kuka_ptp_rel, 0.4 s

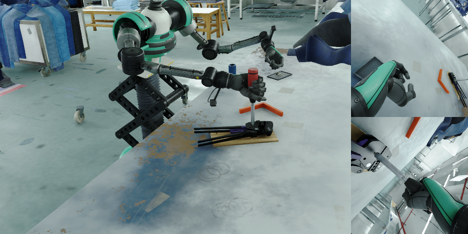R joints 86 56 -81 70 103 -4 -115, 786 -384 177, 92 -38 -11, 36 91 -19, 0, tips 37 65 103, 19 34 74, 6 33 74, -9 28 70, -21 27 69. L joints 36 26 2 82 73 -75 44, 617 214 83, -3 -95 -30, -89 -12 45, 5, tips 18 -32 107, 18 -62 108, 7 -44 74, -10 -40 66, -21 -39 60. Torso joints 177. Base. Camera 1188 -1606 720, -49 75 -43, 86 51 -9

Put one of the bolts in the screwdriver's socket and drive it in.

R: PTP_REL {A1 -18.88, A2 -4.95, A3 31.39, A4 0.47, A5 -21.92, A6 -10.82, A7 4.82}
R: SET_thumb({thumb_x -0.9, thumb_y 0.1, thumb_z 0.3})
R: SET_little({little_x 0.0, little_y 0.4, little_z 1.2})
L: PTP_REL {A1 -0.18, A2 0.05, A3 0.21, A4 -0.17, A5 0.24, A6 -0.01, A7 -0.33}
SET_base({forward -0.1, left 0.0, turn_left -0.08})
